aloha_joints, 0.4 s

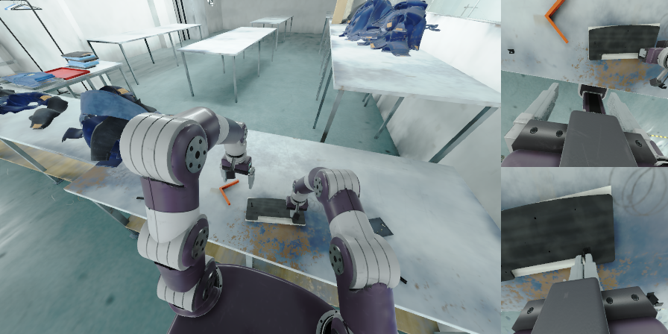R joints -18 53 17 79 -2 31 8, 496 -51 53, 0 -2 -100, 21 -98 2, 6. L joints 1 13 -2 115 0 55 -1, 401 198 329, 0 0 -100, 0 -100 0, 94. Torso joints 712. Base. Camera 20 26 830, 67 22 -71, 31 -95 0
[0.026, 0.223, -0.042, 1.999, 0.000, 0.961, -0.025, 1.00, -0.316, 0.926, 0.296, 1.384, -0.042, 0.540, 0.137, 0.07, 0.712, 0.000, 0.000, 0.000]

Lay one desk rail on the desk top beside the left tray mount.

[0.025, 0.224, -0.042, 1.998, 0.000, 0.962, -0.024, 1.00, -0.261, 0.815, 0.317, 1.481, -0.043, 0.533, 0.125, 0.17, 0.712, 0.000, 0.000, 0.000]
